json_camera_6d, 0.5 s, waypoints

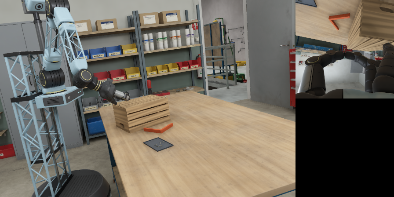R -124 4 1369, 77 38 51, -55 -2 84, 0, tips 0 -13 158, 30 115 165, 0 9 161, -30 114 165. Base. Camera 1250, -13 -97 -20
{"arm": {"position": [-0.124, 0.004, 1.369], "rotation": [-0.331, 0.923, -0.195, -0.549, -0.021, 0.836], "gripper": 0.000, "thumb": [0.000, -0.013, 0.158], "index": [0.030, 0.115, 0.165], "middle": [0.000, 0.009, 0.161], "ring": [-0.030, 0.114, 0.165]}, "base": [0.000, 0.000, 0.000]}

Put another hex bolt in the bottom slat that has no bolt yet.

{"arm": {"position": [-0.174, 0.002, 1.455], "rotation": [-0.182, 0.932, 0.313, -0.491, -0.362, 0.792], "gripper": 0.000, "thumb": [0.000, -0.012, 0.157], "index": [0.030, 0.114, 0.165], "middle": [0.000, 0.007, 0.159], "ring": [-0.030, 0.114, 0.165]}, "base": [0.000, 0.000, 0.000]}
